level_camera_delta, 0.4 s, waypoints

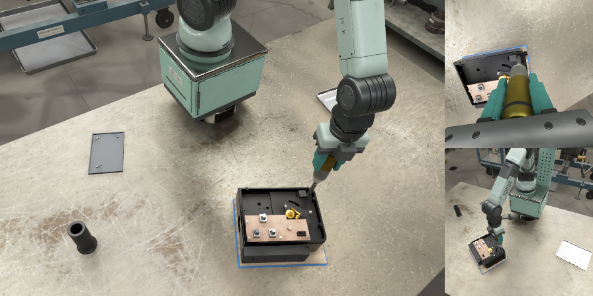R 286 608 429, 3 100 3, 100 -3 6, 34. Camera 829, 6 80 60, 100 -8 0

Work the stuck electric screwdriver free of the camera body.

R500499500500500500490
